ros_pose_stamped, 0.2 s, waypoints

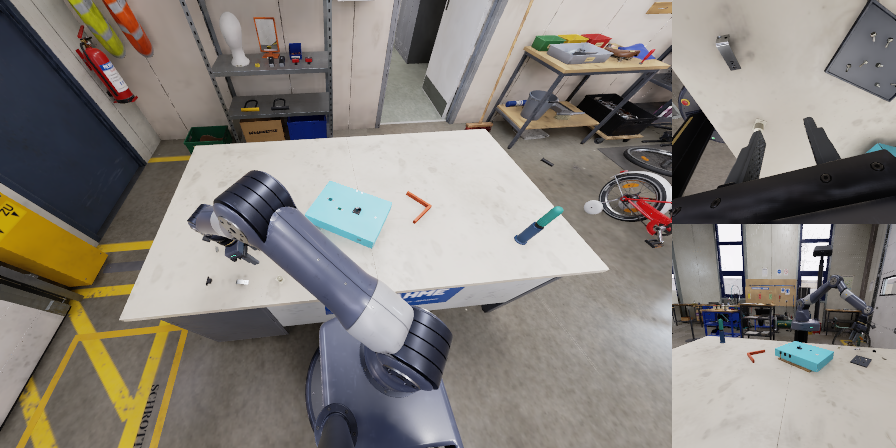R 415 389 104, 1 -31 -95, 100 10 -2, 48. Base. Head -6 54. Camera 14 148 801, 59 -6 -81, -10 -99 0
pose: {position: {x: 0.4152, y: 0.3892, z: 0.1043}, orientation: {x: 0.663, y: 0.732, z: -0.113, w: 0.108}}
gripper: {position: 0.0482}
base: {forward: 0.0000, left: 0.0000, turn_left: 0.000}
head: {pan: -0.103, tilt: 0.941}

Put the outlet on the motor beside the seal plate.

pose: {position: {x: 0.3972, y: 0.4234, z: 0.0944}, orientation: {x: 0.666, y: 0.729, z: -0.113, w: 0.107}}
head: {pan: -0.110, tilt: 0.938}
